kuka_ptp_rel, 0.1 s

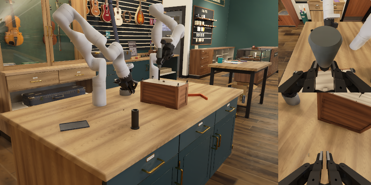R joints -71 47 -68 121 11 50 110, 340 -305 146, -10 58 -81, 94 33 12, 8. L joints 56 16 39 111 -71 62 -69, 387 -62 316, -1 -77 -64, -100 0 1, 30. Camera 1226 -1304 464, -62 75 -24, 77 64 1

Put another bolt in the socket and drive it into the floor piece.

R: PTP_REL {A1 2.53, A2 -2.92, A3 1.24, A4 1.93, A5 1.98, A6 -2.04, A7 -1.90}
R: GRIP(9.0)
L: GRIP(0.0)
